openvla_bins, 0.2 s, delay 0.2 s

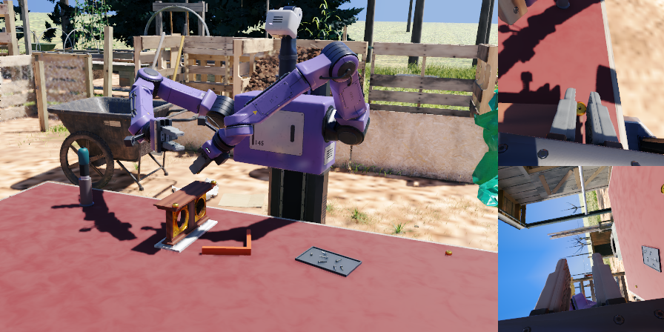R -198 -70 1369, 62 23 -75, -2 96 27, 30. L -160 5 1507, -63 57 53, 50 -22 84, 17. Base. Camera 593, 2 -96 -27

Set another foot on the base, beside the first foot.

128 128 128 128 128 128 80 127 136 131 128 128 128 33 128 128 128
